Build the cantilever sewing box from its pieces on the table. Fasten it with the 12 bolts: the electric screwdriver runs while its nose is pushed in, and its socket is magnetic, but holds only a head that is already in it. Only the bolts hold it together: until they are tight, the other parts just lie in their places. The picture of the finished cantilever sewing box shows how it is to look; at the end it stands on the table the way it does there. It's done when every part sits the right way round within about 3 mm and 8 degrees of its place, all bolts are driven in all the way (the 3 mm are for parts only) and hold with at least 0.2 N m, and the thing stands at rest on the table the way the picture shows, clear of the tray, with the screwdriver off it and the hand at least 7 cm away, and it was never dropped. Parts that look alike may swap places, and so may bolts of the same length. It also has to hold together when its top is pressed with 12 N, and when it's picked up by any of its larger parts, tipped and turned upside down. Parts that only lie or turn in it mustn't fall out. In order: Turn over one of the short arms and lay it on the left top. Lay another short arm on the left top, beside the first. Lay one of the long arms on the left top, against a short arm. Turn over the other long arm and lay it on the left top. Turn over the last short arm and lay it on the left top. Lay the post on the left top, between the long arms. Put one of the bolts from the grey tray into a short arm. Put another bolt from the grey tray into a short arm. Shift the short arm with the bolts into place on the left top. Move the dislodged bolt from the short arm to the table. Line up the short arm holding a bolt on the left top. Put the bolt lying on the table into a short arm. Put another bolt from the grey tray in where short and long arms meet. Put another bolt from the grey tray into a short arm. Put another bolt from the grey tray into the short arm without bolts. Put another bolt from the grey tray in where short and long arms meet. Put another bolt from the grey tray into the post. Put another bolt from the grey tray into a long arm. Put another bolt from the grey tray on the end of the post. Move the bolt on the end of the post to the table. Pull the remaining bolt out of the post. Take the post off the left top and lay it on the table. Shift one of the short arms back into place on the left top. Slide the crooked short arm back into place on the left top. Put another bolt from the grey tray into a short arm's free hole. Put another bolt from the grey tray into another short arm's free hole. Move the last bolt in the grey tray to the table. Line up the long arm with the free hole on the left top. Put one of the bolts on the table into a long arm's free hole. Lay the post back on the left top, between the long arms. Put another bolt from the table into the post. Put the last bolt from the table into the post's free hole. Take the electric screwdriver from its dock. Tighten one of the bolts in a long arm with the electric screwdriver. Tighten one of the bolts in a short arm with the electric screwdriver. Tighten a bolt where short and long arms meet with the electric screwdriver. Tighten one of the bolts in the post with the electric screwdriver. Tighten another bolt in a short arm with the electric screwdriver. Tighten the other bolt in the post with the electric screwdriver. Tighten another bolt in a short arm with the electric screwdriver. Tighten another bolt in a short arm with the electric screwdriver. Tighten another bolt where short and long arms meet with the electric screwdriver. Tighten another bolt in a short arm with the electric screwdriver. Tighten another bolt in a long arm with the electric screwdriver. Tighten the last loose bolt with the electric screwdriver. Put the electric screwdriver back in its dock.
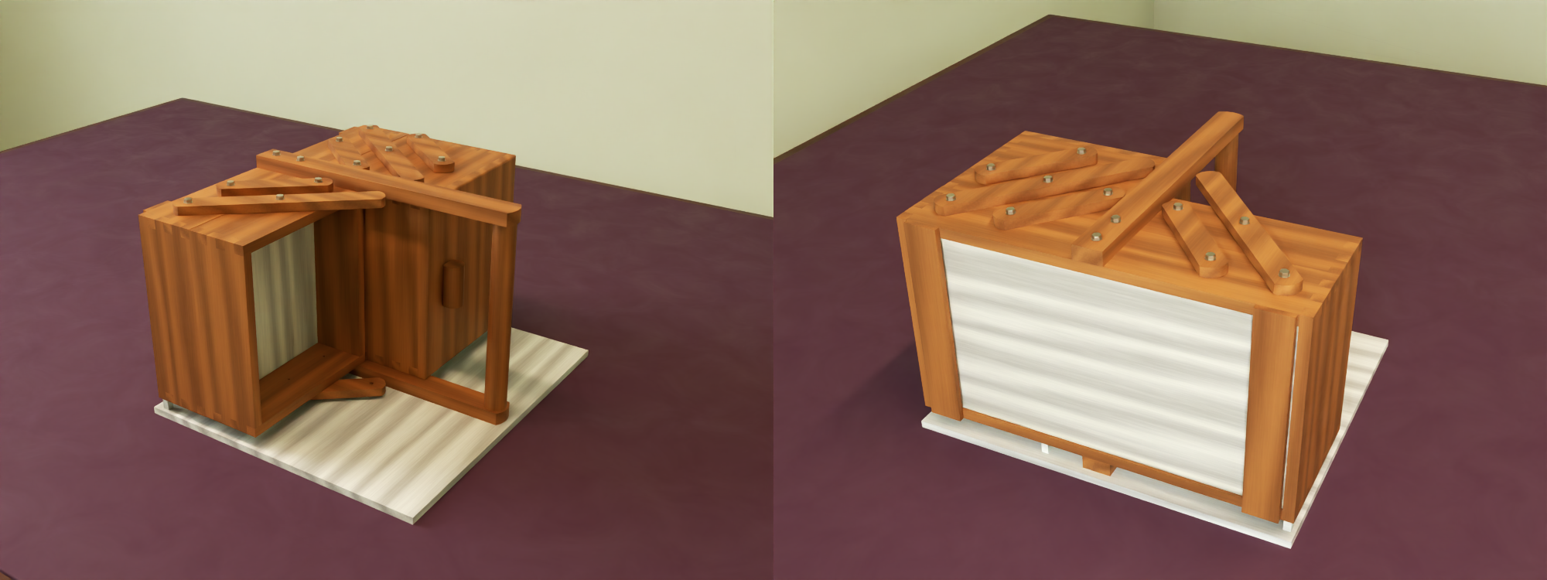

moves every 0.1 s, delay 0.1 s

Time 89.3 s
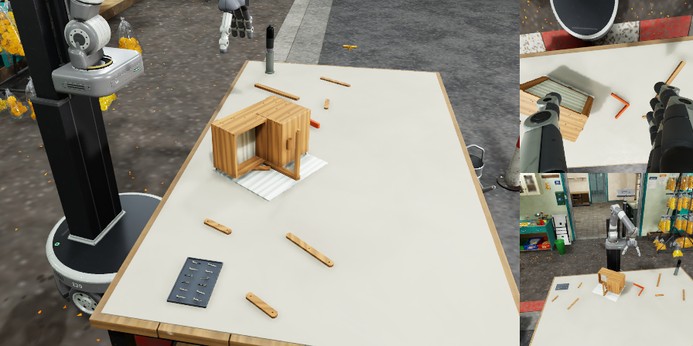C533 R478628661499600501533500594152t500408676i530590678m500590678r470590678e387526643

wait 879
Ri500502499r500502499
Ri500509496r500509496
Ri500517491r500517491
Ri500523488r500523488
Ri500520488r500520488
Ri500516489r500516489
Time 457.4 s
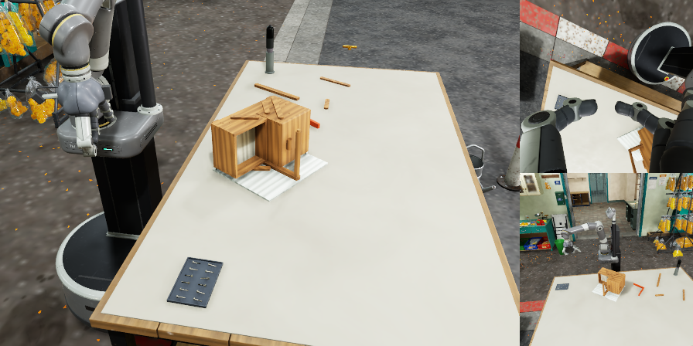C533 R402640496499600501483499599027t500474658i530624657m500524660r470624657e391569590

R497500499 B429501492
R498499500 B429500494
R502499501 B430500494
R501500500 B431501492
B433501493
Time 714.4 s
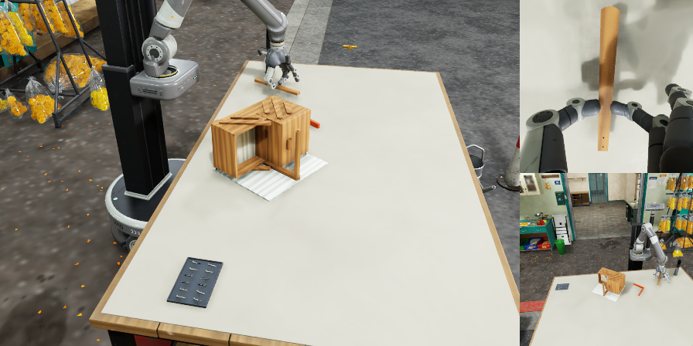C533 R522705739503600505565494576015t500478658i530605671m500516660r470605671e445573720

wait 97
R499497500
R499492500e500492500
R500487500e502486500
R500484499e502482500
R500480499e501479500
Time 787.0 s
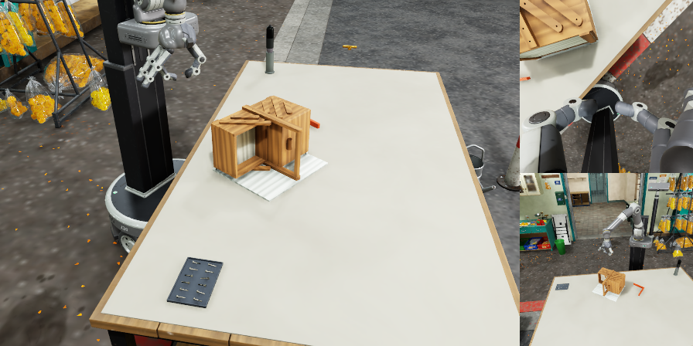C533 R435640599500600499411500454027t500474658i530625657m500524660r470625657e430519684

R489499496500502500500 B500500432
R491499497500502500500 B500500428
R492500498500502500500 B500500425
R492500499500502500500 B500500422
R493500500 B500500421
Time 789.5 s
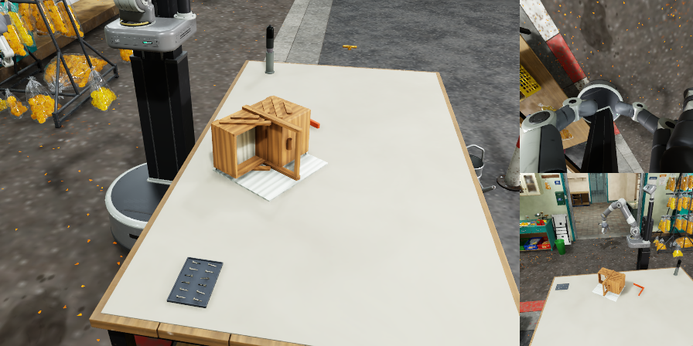C533 R282640633500600500424500565027t500474658i530625657m500524660r470625657e357519672

R511499490500497500500
R509499491500498500500
R505500495500499500500
R502500498
hold
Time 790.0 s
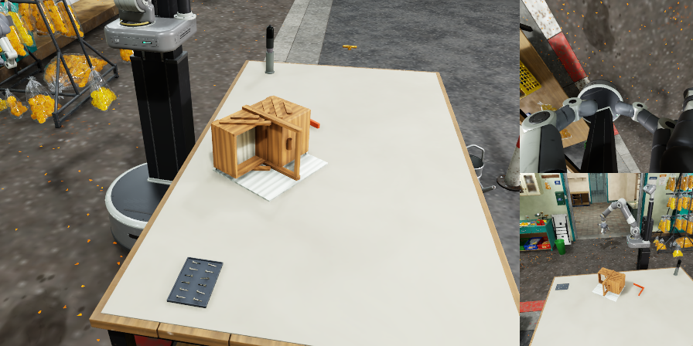C533 R286640629499600500422500562027t500474658i530625657m500524660r470625657e359518672

hold
hold
hold
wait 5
B503500500
B509500501
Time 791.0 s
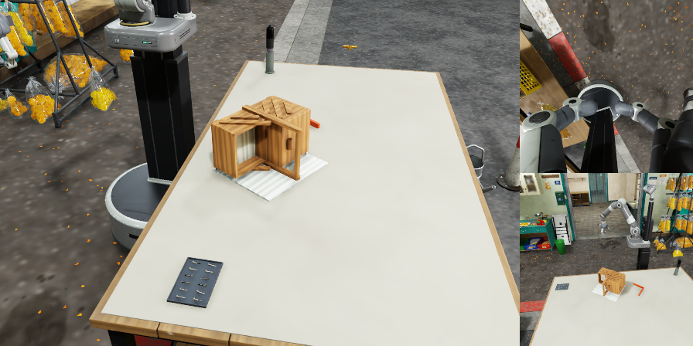C533 R286640629499600500422500562027t500474658i530625657m500524660r470625657e359518672

R501500498 B516500502
B524500503
R501501498 B531500504
R501501498500499500500 B538500505
R502500497 B544500506
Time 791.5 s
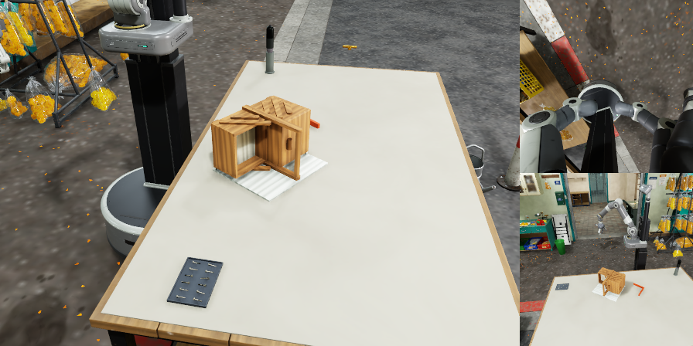C533 R285640616499600499421500561027t500474658i530625657m500524660r470625657e357518662

B550500506
B555500507
R500501499 B560500507
R501501498 B564501508
B567501509
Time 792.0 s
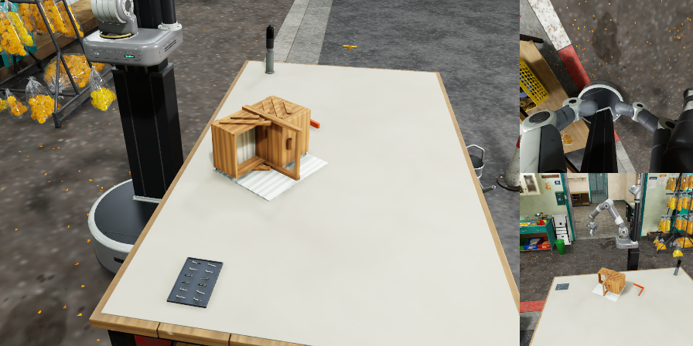C533 R281640583499600499419500559027t500474658i530625657m500524660r470625657e352518633

B568500507
B569500507
B569501509
R501500499500499500500 B569501509
B567500507
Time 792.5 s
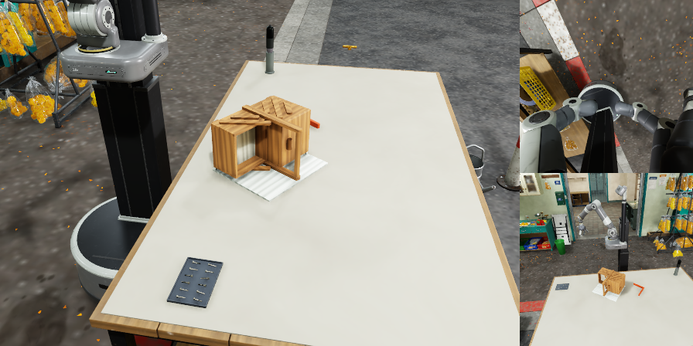C533 R277640542500600499417500556027t500474658i530625657m500524660r470625657e346518595

R499500501500500500500 B565500506
B562501508
R501499500 B557501508
R501499500 B552500505
R498499503500501500500 B547500504
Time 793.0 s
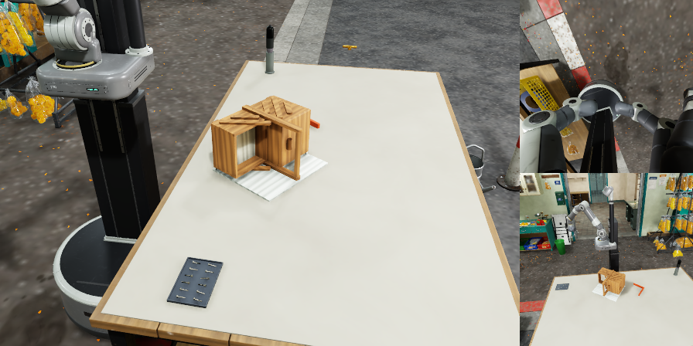C533 R274640505499600500415500553027t500474658i530625657m500524660r470625657e342518559

B541500505
B535500504
R500499501 B527500504
R499499502 B520500503
R499500503 B512500501
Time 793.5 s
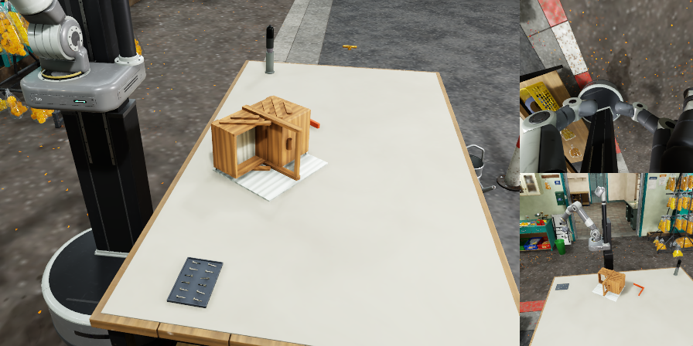C533 R272640485500600500415500552027t500474658i530625657m500524660r470625657e339518537

R499500503 B505500501
R500499502 B501500504
R503499499 B499500511
R508500493500498500500 B499500520
R513500491500497500500 B500500529
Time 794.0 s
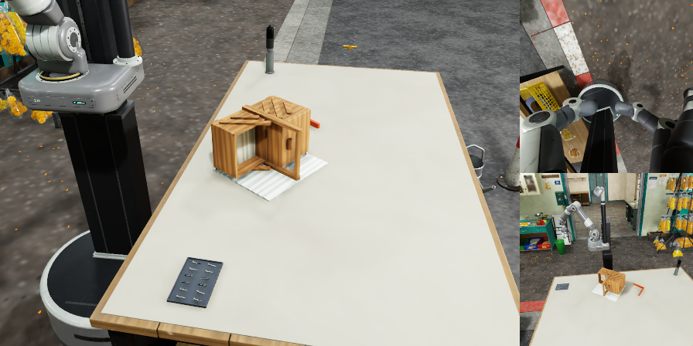C533 R275640481500600500413500550027t500474658i530625657m500524660r470625657e340518534

R514500491500497500500 B500500536
R514500491500497500500 B500500543
R514500492500496500500 B500500550
R515500493500496500500 B500500556
R514500495500497500500 B500500562
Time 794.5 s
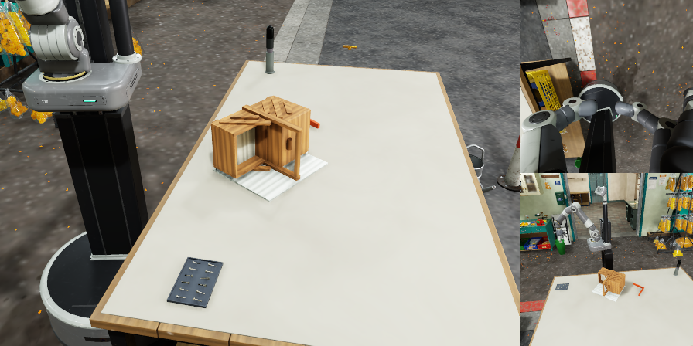C533 R303640465500600500404500528027t500474658i530625657m500524660r470625657e352518532

R512500497500498500500 B500500567
R511500497500498500500 B500500571
R510500498500498500500 B500500575
R509500499500498500500 B500500578
R508500500 B500500579
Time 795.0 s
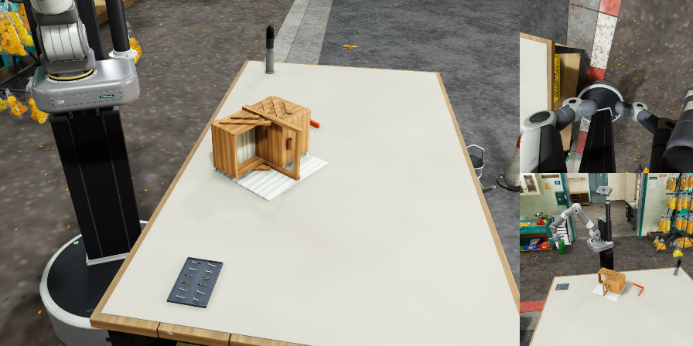C533 R347640455500600500400500497027t500474658i530625657m500524660r470625657e370518534

R505500500500499500500 B500500579
R503500500 B500500580
B500500580
B500500578
R498499500 B500500576
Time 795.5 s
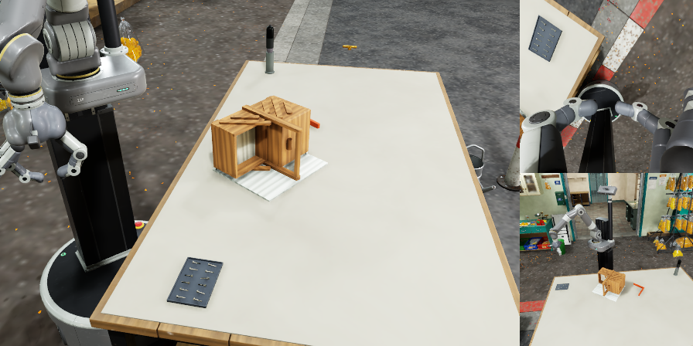C533 R393640459500600500406500465027t500474658i530625657m500524660r470625657e389517541

R495500499 B500500572
R493500498499501500500 B500500568
R493500497500502500500 B500500563
R492499496500502500500 B500500557
R490500494500502500500 B500500552
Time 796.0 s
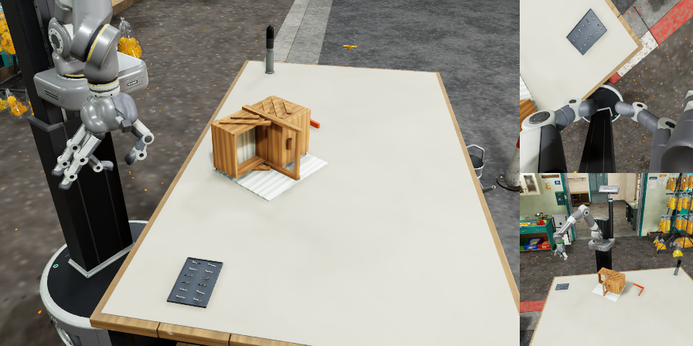C533 R424640471500600500417500444027t500474658i530625657m500524660r470625657e402517551

R489500494500503500500 B500500545
R488500493500503500500 B500500538
R487500492500503500500 B500500530
R486500491500503500500 B500500522
R486500490500503500500 B500500514
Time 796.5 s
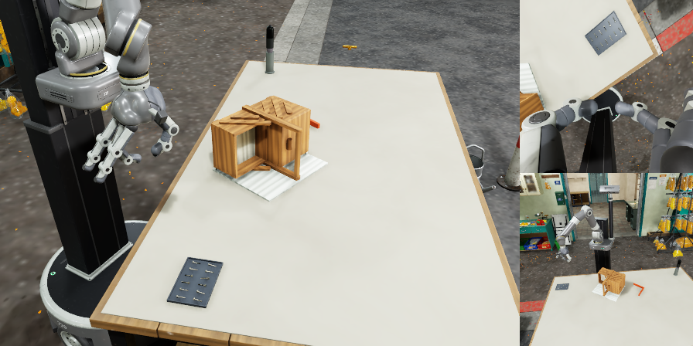C533 R436640479500600499423499436027t500474658i530625657m500524660r470625657e407518557

R486500490500504500500
R487500491500504500500
R489500493
R493500496500501499500
R497500498500501500500
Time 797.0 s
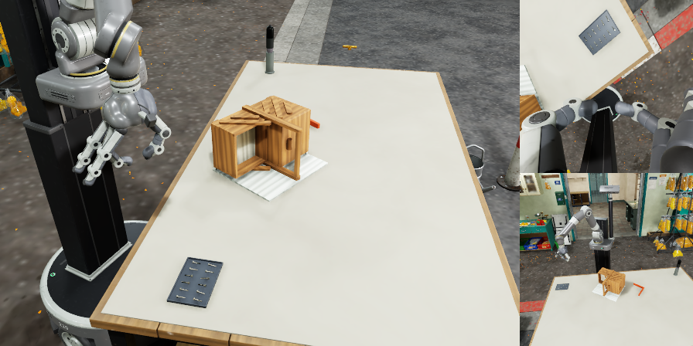C533 R431640475500600500421500439027t500474658i530625657m500524660r470625657e407518556

R499499499
hold
hold
hold
hold
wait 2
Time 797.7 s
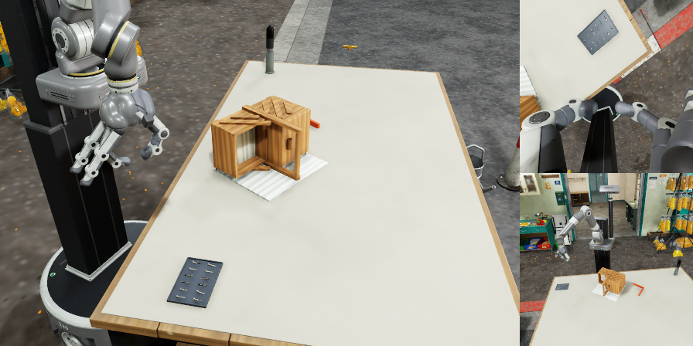C533 R430640475500600500421500439027t500474658i530625657m500524660r470625657e407518556

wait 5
R500499500
Re497506503
Re495509505
Re495510505
Re495510505
Re494513505
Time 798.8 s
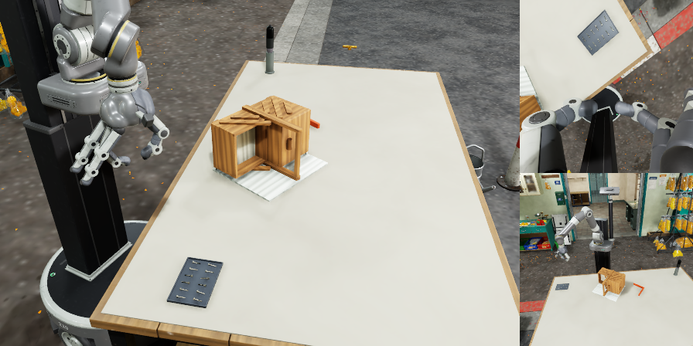C533 R430640475500600499421499439027t500474658i530625657m500524660r470625657e406521557

Re493514505
Re494515505
Re494516506
Re493517505
Re493518505
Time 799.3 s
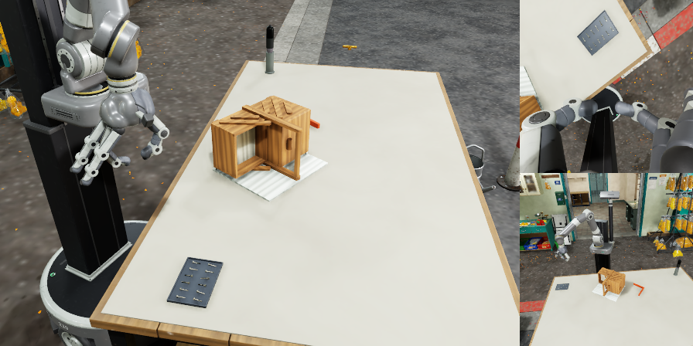C533 R430640475500600499420500439027t500474658i530625657m500524660r470625657e402529561

Re494518505
Re495517504
Re495517504
Re496516503
Re497515502
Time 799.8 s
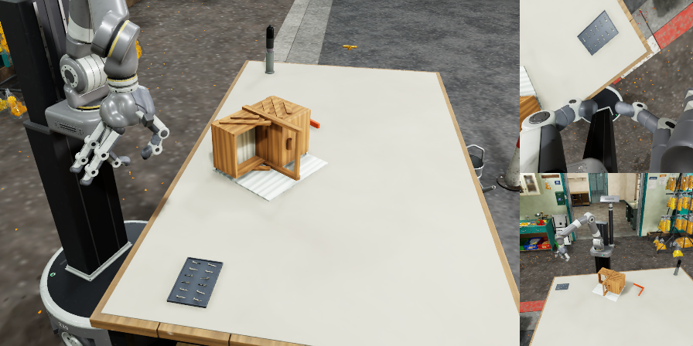C533 R430640475500600499421499439027t500474658i530625657m500524660r470625657e398539563

Re497513502
R500501500e498511501
hold
Re499507501
hold
